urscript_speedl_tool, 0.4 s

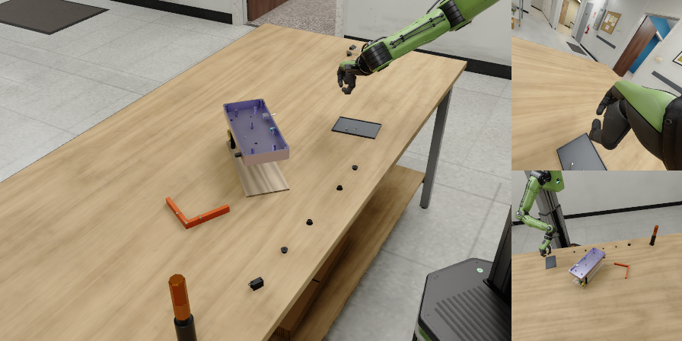R 252 800 1556, -17 97 16, -23 -19 95, 3, tips 17 34 107, 18 61 108, 6 43 74, -10 40 66. Base. Camera 937, -2 58 81, 100 4 0

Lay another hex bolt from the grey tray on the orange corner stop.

speedl(in_tool([-0.040, -0.034, 0.100, 0.21, -0.08, -0.60]), a=5)
rq_move(248)
set_thumb([0.000, 0.000, 0.000])
set_index([0.000, 0.000, 0.000])
set_middle([0.000, 0.000, 0.000])
set_ring([0.000, 0.000, 0.000])
set_base([0.000, 0.000, 0.000])
